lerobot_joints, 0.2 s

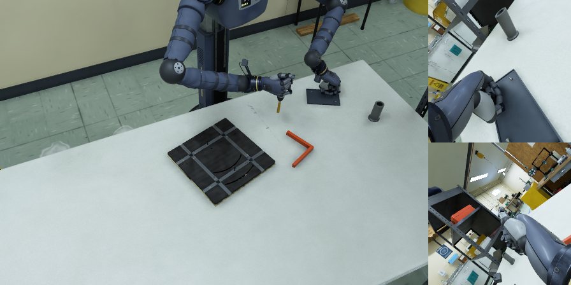R joints 57 54 -106 116 98 53 43, 476 -70 270, 27 96 13, 94 -29 18, 0, tips 54 100 78, 22 34 62, 5 30 59, -12 27 53, -27 39 71. L joints 48 37 -88 100 18 -91 119, 478 203 -1, 0 1 -100, -70 -72 -1, 0, tips 18 -40 106, 19 -53 107, 6 -44 74, -10 -40 65, -21 -39 59. Torso joints 738. Base. Camera 1246 -1119 1369, -49 41 -77, 64 77 0
{"right_j1.pos": 57.4, "right_j2.pos": 54.3, "right_j3.pos": -106.1, "right_j4.pos": 116.3, "right_j5.pos": 98.0, "right_j6.pos": 53.3, "right_j7.pos": 43.3, "right_grip.pos": 0, "right_thumb_x.pos": 54.1, "right_thumb_y.pos": 99.8, "right_thumb_z.pos": 77.6, "right_index_x.pos": 22.1, "right_index_y.pos": 34.1, "right_index_z.pos": 62.2, "right_middle_x.pos": 5.4, "right_middle_y.pos": 30.3, "right_middle_z.pos": 58.8, "right_ring_x.pos": -11.5, "right_ring_y.pos": 26.5, "right_ring_z.pos": 53.3, "right_little_x.pos": -27.4, "right_little_y.pos": 39.3, "right_little_z.pos": 71.3, "left_j1.pos": 47.5, "left_j2.pos": 36.7, "left_j3.pos": -88.4, "left_j4.pos": 100.4, "left_j5.pos": 17.9, "left_j6.pos": -91.3, "left_j7.pos": 119.2, "left_grip.pos": 0, "left_thumb_x.pos": 17.6, "left_thumb_y.pos": -40.2, "left_thumb_z.pos": 106.2, "left_index_x.pos": 19.0, "left_index_y.pos": -53.4, "left_index_z.pos": 107.4, "left_middle_x.pos": 6.4, "left_middle_y.pos": -43.7, "left_middle_z.pos": 73.5, "left_ring_x.pos": -9.7, "left_ring_y.pos": -39.9, "left_ring_z.pos": 65.5, "left_little_x.pos": -21.0, "left_little_y.pos": -39.2, "left_little_z.pos": 59.1, "t1.pos": 737.6, "forward.pos": 0.0, "left.pos": 0.0, "turn_left.pos": 0.0}

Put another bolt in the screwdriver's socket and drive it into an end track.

{"right_j1.pos": 57.6, "right_j2.pos": 54.4, "right_j3.pos": -106.1, "right_j4.pos": 116.5, "right_j5.pos": 98.3, "right_j6.pos": 53.0, "right_j7.pos": 42.9, "right_grip.pos": 0, "right_thumb_x.pos": 54.2, "right_thumb_y.pos": 99.8, "right_thumb_z.pos": 77.5, "right_index_x.pos": 21.8, "right_index_y.pos": 34.8, "right_index_z.pos": 61.5, "right_middle_x.pos": 5.3, "right_middle_y.pos": 32.4, "right_middle_z.pos": 58.6, "right_ring_x.pos": -10.9, "right_ring_y.pos": 27.8, "right_ring_z.pos": 51.3, "right_little_x.pos": -27.7, "right_little_y.pos": 39.9, "right_little_z.pos": 68.7, "left_j1.pos": 47.4, "left_j2.pos": 36.7, "left_j3.pos": -88.6, "left_j4.pos": 100.3, "left_j5.pos": 17.9, "left_j6.pos": -91.2, "left_j7.pos": 119.2, "left_grip.pos": 0, "left_thumb_x.pos": 18.6, "left_thumb_y.pos": -43.2, "left_thumb_z.pos": 104.2, "left_index_x.pos": 20.0, "left_index_y.pos": -49.4, "left_index_z.pos": 105.4, "left_middle_x.pos": 6.3, "left_middle_y.pos": -43.7, "left_middle_z.pos": 71.0, "left_ring_x.pos": -9.7, "left_ring_y.pos": -39.9, "left_ring_z.pos": 62.8, "left_little_x.pos": -21.0, "left_little_y.pos": -39.2, "left_little_z.pos": 56.1, "t1.pos": 737.6, "forward.pos": 0.0, "left.pos": 0.0, "turn_left.pos": 0.0}
